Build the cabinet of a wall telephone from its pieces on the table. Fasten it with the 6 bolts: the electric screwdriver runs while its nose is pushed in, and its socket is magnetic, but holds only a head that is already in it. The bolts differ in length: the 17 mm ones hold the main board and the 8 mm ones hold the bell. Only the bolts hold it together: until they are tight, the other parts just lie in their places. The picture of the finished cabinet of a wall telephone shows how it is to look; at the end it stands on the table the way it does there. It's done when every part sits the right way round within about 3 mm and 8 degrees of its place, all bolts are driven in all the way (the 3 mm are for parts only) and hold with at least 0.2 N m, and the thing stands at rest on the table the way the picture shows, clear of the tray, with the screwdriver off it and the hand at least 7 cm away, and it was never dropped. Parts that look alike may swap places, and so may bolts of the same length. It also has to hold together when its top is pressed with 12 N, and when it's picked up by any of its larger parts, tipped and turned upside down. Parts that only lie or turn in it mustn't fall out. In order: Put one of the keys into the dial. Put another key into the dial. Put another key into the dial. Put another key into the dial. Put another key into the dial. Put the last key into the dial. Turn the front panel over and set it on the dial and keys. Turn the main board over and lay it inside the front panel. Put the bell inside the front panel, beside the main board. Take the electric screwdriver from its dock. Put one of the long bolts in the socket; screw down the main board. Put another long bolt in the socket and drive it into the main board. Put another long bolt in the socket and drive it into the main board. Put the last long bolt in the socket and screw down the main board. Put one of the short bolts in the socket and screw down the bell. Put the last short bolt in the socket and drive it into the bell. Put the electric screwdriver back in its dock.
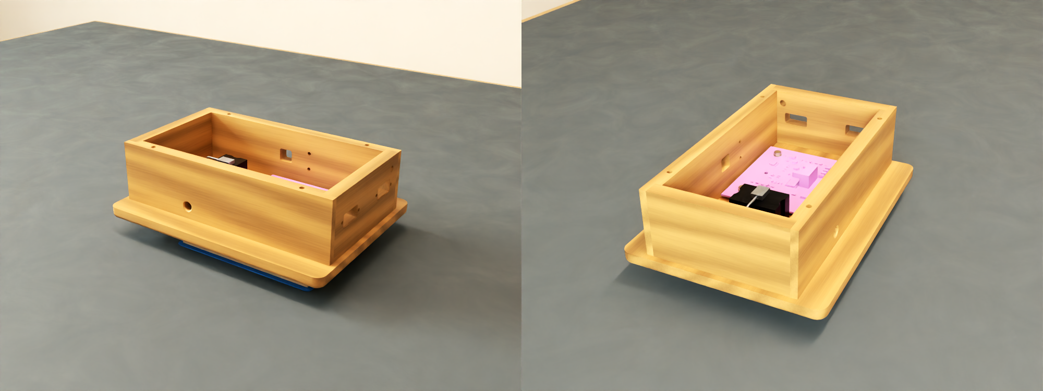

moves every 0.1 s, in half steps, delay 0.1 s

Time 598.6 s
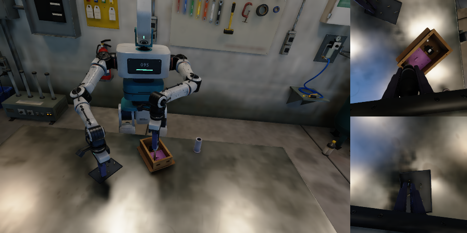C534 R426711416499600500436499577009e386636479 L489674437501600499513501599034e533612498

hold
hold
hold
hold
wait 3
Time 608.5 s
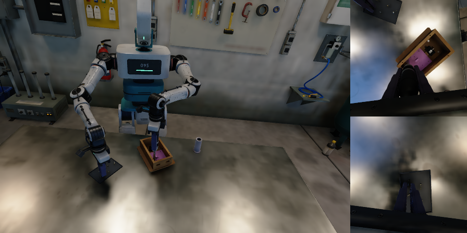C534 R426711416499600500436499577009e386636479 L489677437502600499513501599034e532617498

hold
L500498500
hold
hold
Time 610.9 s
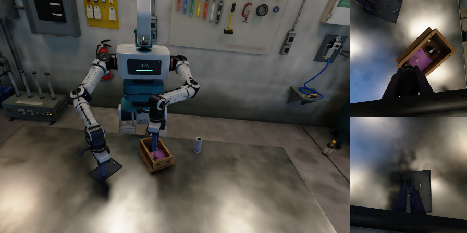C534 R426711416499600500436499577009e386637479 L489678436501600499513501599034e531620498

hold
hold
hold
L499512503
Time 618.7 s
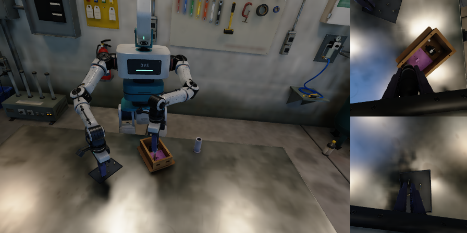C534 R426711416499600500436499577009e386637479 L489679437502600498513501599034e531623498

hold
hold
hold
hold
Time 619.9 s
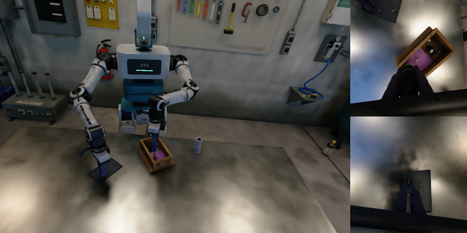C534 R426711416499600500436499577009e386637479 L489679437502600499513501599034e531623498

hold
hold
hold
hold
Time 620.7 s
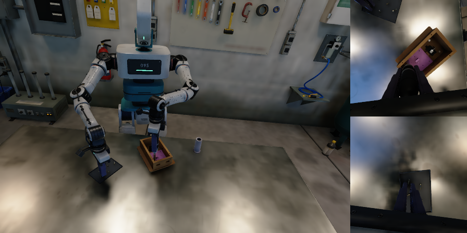C534 R426711416499600500436499577009e386637479 L489680437502600499513501599034e531623498

hold
hold
hold
hold
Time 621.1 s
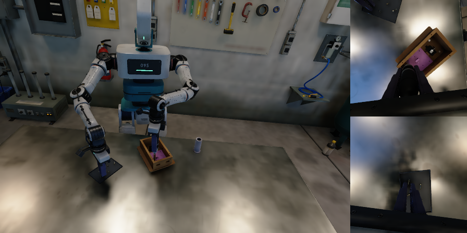C534 R426711416499600500436499577009e386637479 L489680437502600498513501599034e531623498

hold
L498512501
R499506498500506500500
R501514497500510500500
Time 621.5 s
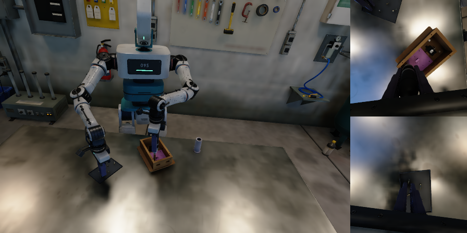C534 R426711416499600500438499578009e386637479 L489680437502600499513501599034e531623498

R501514497500508500500 L499510503
R502510499
R502508499
R502508499
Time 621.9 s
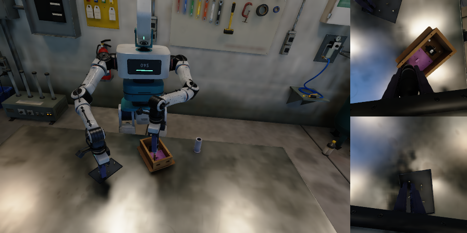C534 R426713416499600500441499580009e387637479 L489680437502600498513501599034e531624498

R500508500
R499506498 L498512501
hold
hold
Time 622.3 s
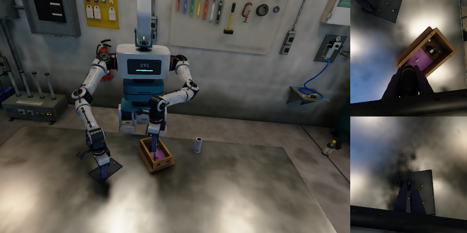C534 R426715416499600500440499580009e388638479 L489680437502600499513501599034e531624498

R500500500500500500491
hold
hold
hold
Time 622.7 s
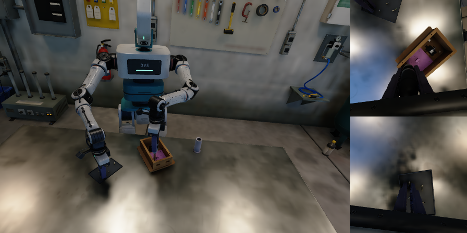C534 R426715416499600500440500580002e387638479 L489680437502600499513501599034e531624498

L499512503
hold
hold
hold
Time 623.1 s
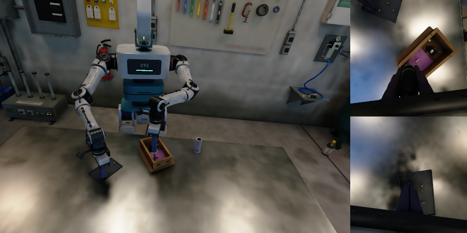C534 R426715416499600500440500580002e387638479 L489680437501600498513501599034e531624498

hold
hold
L498512504
hold
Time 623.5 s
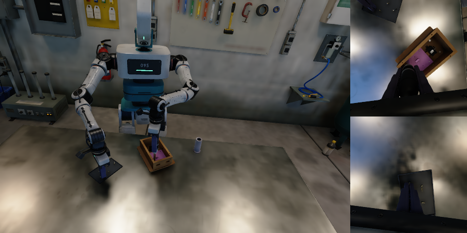C534 R426715416499600500440499580002e387638479 L489680437501600498513501599034e531624498

hold
hold
hold
hold
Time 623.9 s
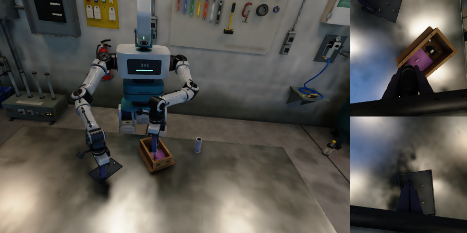C534 R426715416499600500440499580002e387638479 L489680437502600498513502599034e531624498

hold
hold
hold
hold
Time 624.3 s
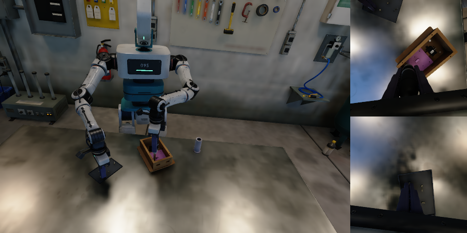C534 R426715416499600500440500580002e387638479 L489680437501600498512501599034e531624498

hold
hold
hold
hold
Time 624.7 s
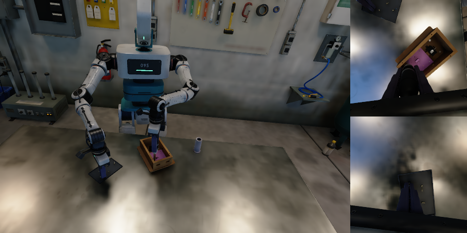C534 R426715416499600500440500580002e387638479 L489680437502600498513502599034e531624498

hold
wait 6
L498504501
L498496501
L498492501
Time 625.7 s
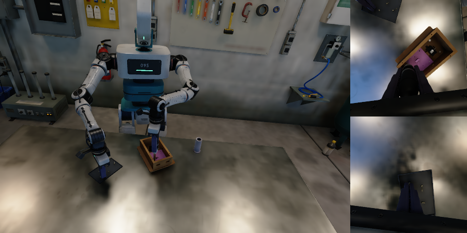C534 R426715416499600500440499580002e387638479 L489680437502600499513501599034e531623498

L499494503
R500502500 L499502503
L498514501
L497518502
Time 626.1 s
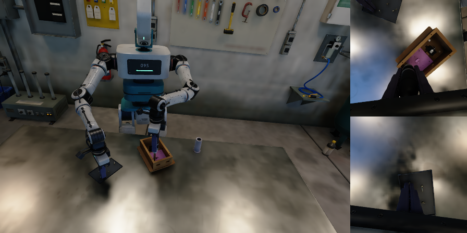C534 R426715416499600500440499580002e387638479 L489680437501600498513501599034e531624498

hold
hold
hold
hold
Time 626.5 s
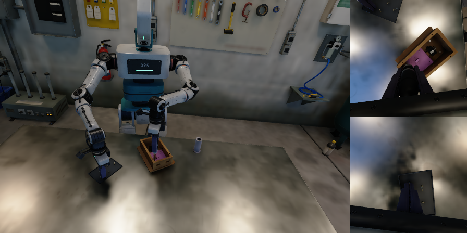C534 R426715416499600500440500580002e388638479 L489681437502600498513501599034e531624498

hold
hold
hold
hold
hold
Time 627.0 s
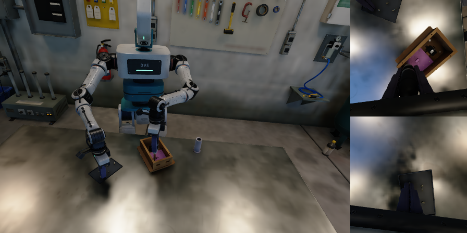C534 R426715416499600500440500580002e388638479 L489681437502600498513501599034e531624498

hold
hold
hold
hold
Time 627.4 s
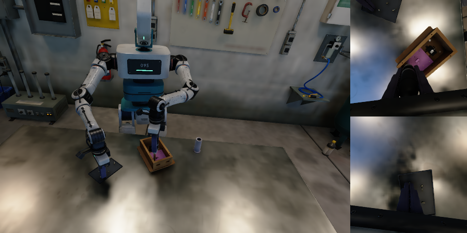C534 R426715416499600500440500580002e388638479 L489681437502600498513501599034e531624498

hold
hold
hold
hold
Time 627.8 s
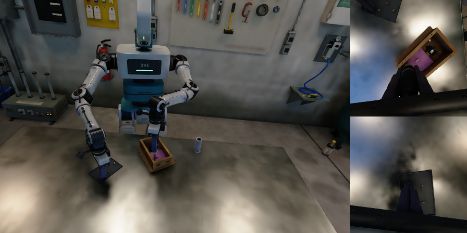C534 R426715416499600500440500580002e388638479 L489681437502600498513501599034e531624498

hold
hold
hold
hold
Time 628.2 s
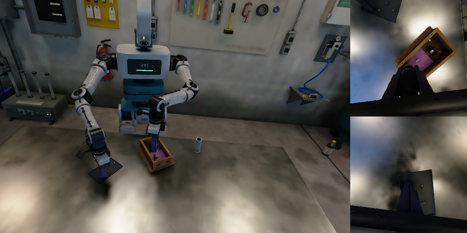C534 R426715416499600500440500580002e388638479 L489681437502600498513501599034e531624498

hold
hold
hold
hold
hold
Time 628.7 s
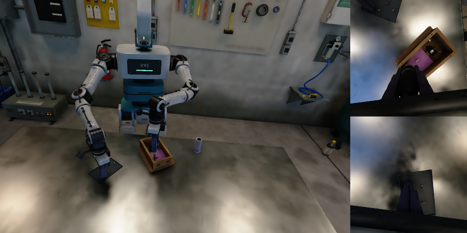C534 R426715416499600500440500580002e388638479 L489681437502600498513501599034e531624498

hold
hold
hold
hold
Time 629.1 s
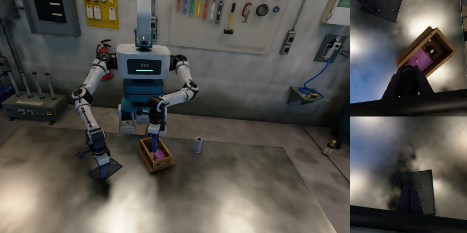C534 R426715416499600500440500580002e388638479 L489681437502600498513501599034e531624498

hold
hold
hold
hold
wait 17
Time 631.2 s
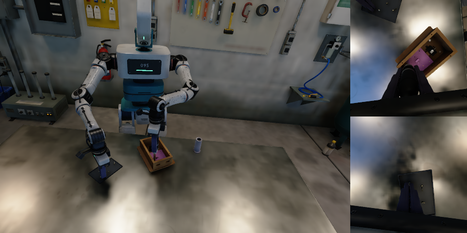C534 R426715416499600500440500580002e388638479 L489681437502600498513501599034e531624498

hold
hold
hold
hold
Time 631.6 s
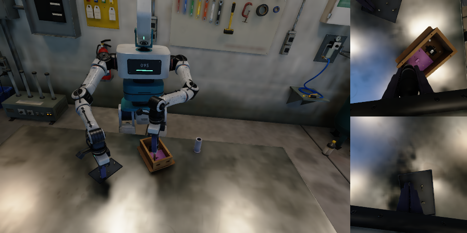C534 R426715416499600500440500580002e388638479 L489681437502600498513501599034e531624498

hold
hold
hold
hold
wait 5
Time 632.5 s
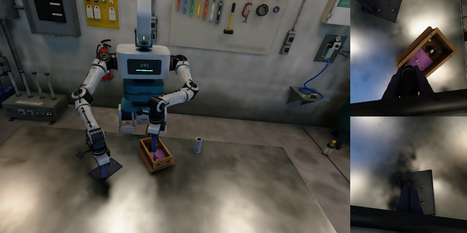C534 R426715416499600500440500580002e388638479 L489681437502600498513501599034e531624498

hold
hold
hold
hold
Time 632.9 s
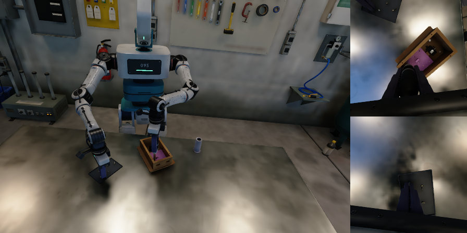C534 R426715416499600500440500580002e388638479 L489681437502600498513501599034e531624498

hold
hold
hold
hold
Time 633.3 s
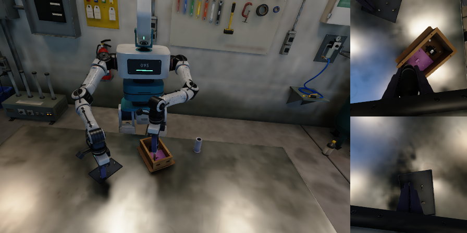C534 R426715416499600500440500580002e388638479 L489681437502600498513501599034e531624498

hold
hold
hold
hold
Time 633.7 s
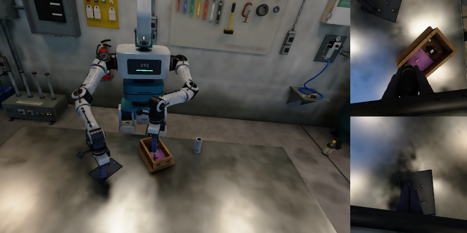C534 R426715416499600500440500580002e388638479 L489681437502600498513501599034e531624498

hold
hold
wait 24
R501492502499498498500 L498500501
R502470503496490498500 L498476501
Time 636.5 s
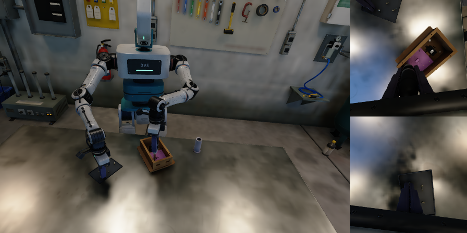C534 R426714416499600500440500580002e388638479 L489680437502600498513501599034e531624498

R505458508490478495500 L498448501502500503500
R514464517483462492500 L497418502
R517476527478450488500 L485408507500500507500
R517482527477444486500 L463414516500498522500
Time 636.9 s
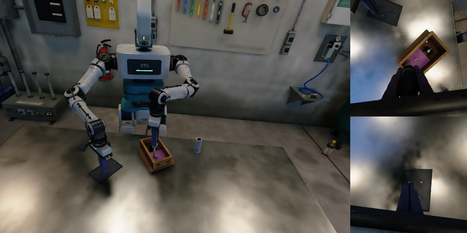C534 R428707419505599490425510565002e378638482 L488668437499600499513501599034e530619498

R517482527475444487500 L446428523501496535500
R519480530475444490500 L433444526504496543500
R519480533471446492500 L426458526503496546500e524524508
R518478531470448493500e442492535 L428464525501496547500
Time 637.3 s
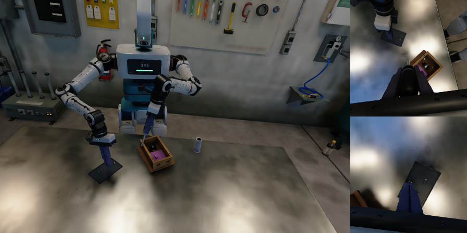C534 R432702426522594474406527519002e359639491 L474653443469595500510503599034e535619499

R519478530468448494500 L439476523501498539500
R521478529466448495500 L455500515502498522500
R518480529464450499500 L471516507501498509500
R516478525462454500500 L488510503499500503500
